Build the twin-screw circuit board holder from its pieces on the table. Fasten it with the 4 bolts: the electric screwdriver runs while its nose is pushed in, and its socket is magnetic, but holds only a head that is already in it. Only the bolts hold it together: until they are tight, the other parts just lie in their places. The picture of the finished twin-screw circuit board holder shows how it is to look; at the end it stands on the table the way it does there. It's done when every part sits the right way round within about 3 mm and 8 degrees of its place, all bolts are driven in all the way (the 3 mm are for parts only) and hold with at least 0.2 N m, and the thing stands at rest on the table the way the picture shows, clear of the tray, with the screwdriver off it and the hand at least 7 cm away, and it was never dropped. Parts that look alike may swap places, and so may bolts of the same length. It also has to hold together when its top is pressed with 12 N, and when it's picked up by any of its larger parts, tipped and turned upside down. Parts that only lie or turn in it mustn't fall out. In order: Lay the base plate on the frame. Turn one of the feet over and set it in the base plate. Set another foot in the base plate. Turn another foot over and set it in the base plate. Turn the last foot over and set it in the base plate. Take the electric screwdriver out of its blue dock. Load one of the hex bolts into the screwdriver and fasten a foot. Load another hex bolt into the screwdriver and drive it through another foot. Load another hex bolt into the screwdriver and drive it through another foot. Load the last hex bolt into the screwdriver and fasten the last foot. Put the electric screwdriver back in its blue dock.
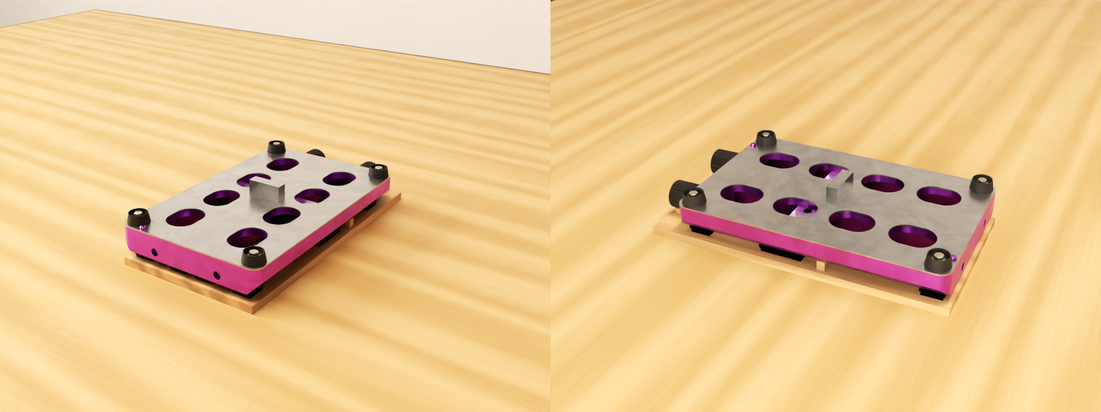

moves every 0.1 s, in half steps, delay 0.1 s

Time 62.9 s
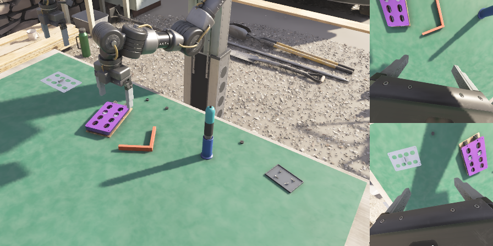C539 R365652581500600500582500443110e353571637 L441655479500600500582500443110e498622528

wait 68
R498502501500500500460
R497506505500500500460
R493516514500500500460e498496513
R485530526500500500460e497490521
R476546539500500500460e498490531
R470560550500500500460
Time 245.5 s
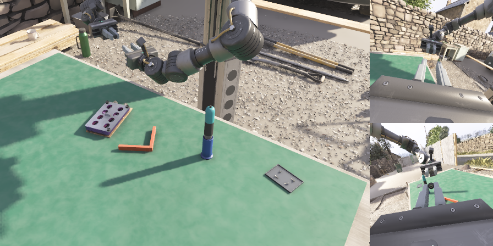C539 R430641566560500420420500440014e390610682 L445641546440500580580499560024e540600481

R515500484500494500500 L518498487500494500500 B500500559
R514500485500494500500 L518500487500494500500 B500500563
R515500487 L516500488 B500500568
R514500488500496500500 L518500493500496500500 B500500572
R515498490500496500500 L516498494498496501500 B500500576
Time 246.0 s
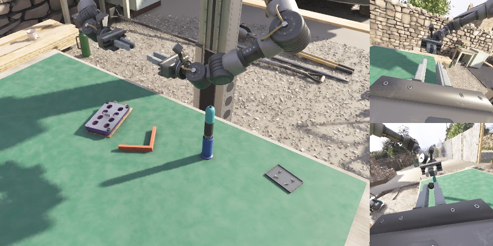C539 R449641545579500438438500421014e383610647 L469641530421500562562499579024e578598490

R513498491500496500500 L517500496500496500500 B500500579
R513500494500496500500 L514500495500496500500 B500500581
R510500496 L511500498 B500500583
R509500498500498500500 L510500499500496500500 B500500586
R509500498500498500500 L508500501 B500500587
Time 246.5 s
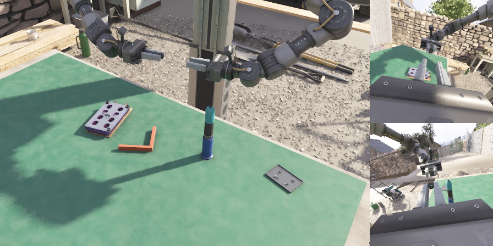C539 R484641526595500470470500405014e388611595 L508641519405500531531500595024e626597521

R507500499 L508500501 B500500588
R507498499500498500500 L506498500 B500500589
R506500500 L504500502498498501500 B500500590
B500500588
L500500503 B500500589
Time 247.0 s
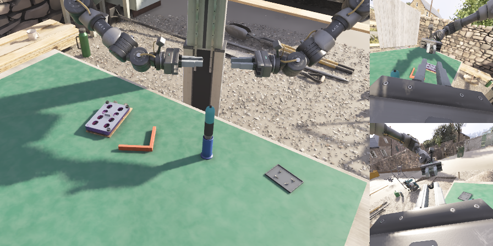C539 R516641520600500499499500400014e403611562 L541641520400500501501500600024e651597553

R497500503 B500500586
R496500501 L497498500 B500500586
R494500500 L494498500500502500500 B500500583
R493498498500502500500 L492500497 B500500580
R490498498 L490500495500502500500 B500500578
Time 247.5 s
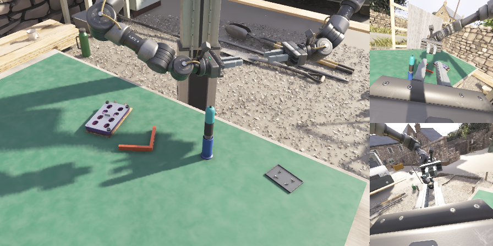C539 R550641525595500530530500405014e429611529 L574641532405500470470500595024e669597597

R489500496500504500500 L490500495500502500500 B500500574
R488500495 L489498494500504500500 B500500570
R486500493500504500500 L488500492 B500500566
R486498493500504500500 L488500489500504500500 B500500560
R483498493500504500500 L487500488500504500500 B500500557
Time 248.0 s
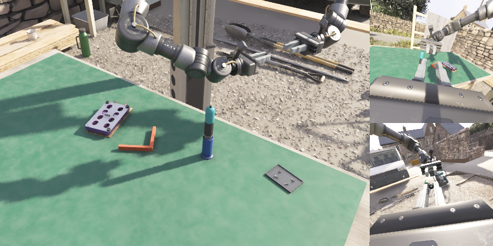C539 R574641535585500552552501415014e456611510 L596641548415500448448500585024e672598635

R484498490499504498500 L485500486500506500500 B500500552
R482500489499504498500 L485500486 B500500546
R482500489500506500500 L484500485500506500500 B500500540
R481500487500506500500 L486500483502506499500 B500500535
R483500486500506500500 L486498483502506499500 B500500528
